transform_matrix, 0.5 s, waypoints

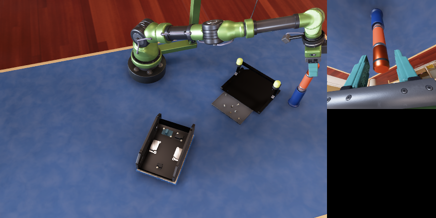R 339 552 220, 18 31 -93, -85 52 1, 52. Camera 962 -178 1086, -55 15 -82, 26 97 0
matrix: -0.490 -0.854 0.177 0.339 -0.795 0.520 0.312 0.552 -0.359 0.012 -0.933 0.220; gripper: 0.052

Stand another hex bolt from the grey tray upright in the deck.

matrix: -0.491 -0.853 0.177 0.331 -0.795 0.521 0.311 0.541 -0.357 0.012 -0.934 0.247
